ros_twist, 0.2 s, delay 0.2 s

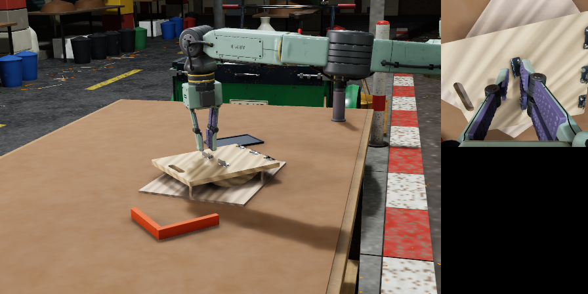R 817 153 80, -3 -2 -100, -81 -58 4, 16. Base. Camera 386 1511 483, 27 -92 -28, -96 -27 -2

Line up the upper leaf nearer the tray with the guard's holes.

twist: {linear: {x: 0.001, y: 0.002, z: 0.001}, angular: {x: -0.01, y: 0.00, z: 0.10}}
gripper: {position: 0.016}
cmd_vel: {linear: {x: 0.000, y: 0.000}, angular: {z: 0.00}}
